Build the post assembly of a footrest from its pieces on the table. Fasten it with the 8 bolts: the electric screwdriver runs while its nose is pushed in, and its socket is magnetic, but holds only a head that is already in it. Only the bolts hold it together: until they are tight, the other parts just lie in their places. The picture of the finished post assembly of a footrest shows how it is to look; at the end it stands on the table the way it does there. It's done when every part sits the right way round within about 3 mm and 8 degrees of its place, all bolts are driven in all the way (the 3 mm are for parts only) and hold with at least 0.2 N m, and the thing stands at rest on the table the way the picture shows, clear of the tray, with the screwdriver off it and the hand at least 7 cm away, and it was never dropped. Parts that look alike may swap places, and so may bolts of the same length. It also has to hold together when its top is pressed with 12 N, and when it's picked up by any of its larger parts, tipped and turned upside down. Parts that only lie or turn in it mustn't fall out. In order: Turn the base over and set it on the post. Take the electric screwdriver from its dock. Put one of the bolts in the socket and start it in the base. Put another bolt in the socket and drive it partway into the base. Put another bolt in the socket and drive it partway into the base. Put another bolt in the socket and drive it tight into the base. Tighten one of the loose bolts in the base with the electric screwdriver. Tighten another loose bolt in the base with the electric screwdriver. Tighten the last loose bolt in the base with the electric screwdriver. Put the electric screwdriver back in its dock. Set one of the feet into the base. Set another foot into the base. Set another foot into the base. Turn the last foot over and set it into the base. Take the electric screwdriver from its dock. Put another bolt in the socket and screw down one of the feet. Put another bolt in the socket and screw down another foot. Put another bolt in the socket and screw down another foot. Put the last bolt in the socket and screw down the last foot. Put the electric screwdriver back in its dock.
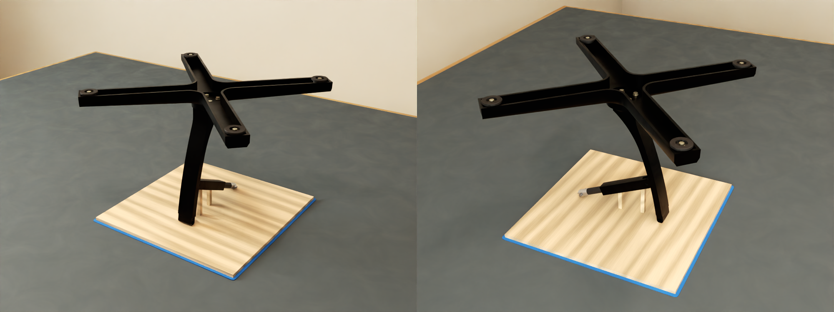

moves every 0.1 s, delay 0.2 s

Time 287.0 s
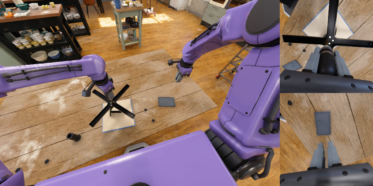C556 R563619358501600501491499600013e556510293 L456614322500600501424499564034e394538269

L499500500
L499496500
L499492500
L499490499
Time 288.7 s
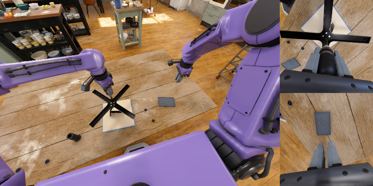C556 R563620358501600501491499600013e556511293 L455611327500600501424499565034e396538270

hold
L500500499
L500502499
L500505499
L500506499
L500505500
L500504500
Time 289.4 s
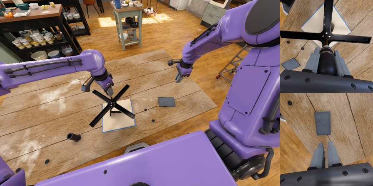C556 R563620358501600501491499600013e556511293 L455613327500600501424499564034e396539270

L500505500
L500505500
L500505500
L500505500
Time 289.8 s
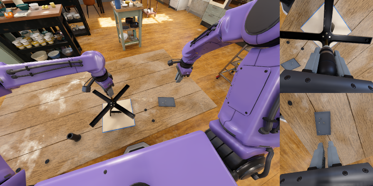C556 R563619358501600501491499600013e556511294 L455613327500600501424499564034e396539270

L500505500
L500505500
hold
L500505500
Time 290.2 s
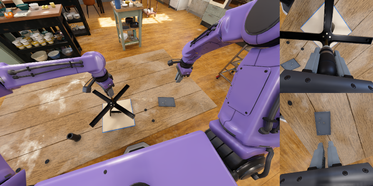C556 R563619358501600501491499600013e556511294 L455614327500600501424499565034e396539271

hold
L500505500
L500505500
hold
